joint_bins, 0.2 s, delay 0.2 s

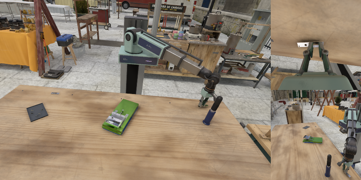R joints -54 79 123 123 0 -79 40, 460 553 35, 0 -1 -100, 23 -97 1, 17. Torso joints 670. Base. Camera 1270 -1 686, -82 3 -57, -1 100 8

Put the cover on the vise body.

139 131 117 117 128 125 124 1 128 128 128 128
